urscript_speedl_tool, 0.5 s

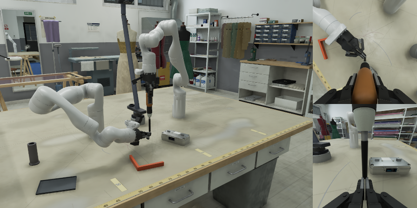R -50 536 1306, 57 27 77, 80 0 -60, 2. L -38 334 1323, 0 100 0, -18 0 98, 36. Camera 599, 0 27 96, 100 0 0

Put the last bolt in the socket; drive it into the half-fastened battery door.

speedl(in_tool([0.000, 0.000, 0.000, 0.00, 0.00, 0.00]), a=5) # right
rq_move(255) # right
speedl(in_tool([0.000, 0.002, 0.000, 0.00, 0.00, 0.68]), a=5) # left
rq_move(196) # left
